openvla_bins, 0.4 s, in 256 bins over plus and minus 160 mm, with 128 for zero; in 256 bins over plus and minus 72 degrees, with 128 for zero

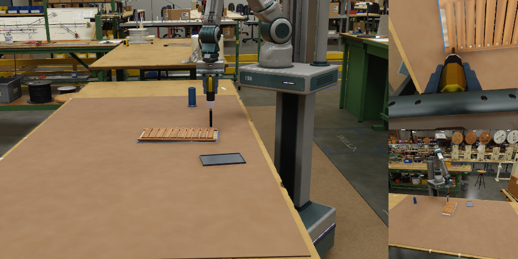R 66 -157 1820, 2 96 28, -100 -1 8, 33. Base. Camera 547, -2 -96 -28

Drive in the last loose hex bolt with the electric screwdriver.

128 131 129 128 128 128 54 128 128 128
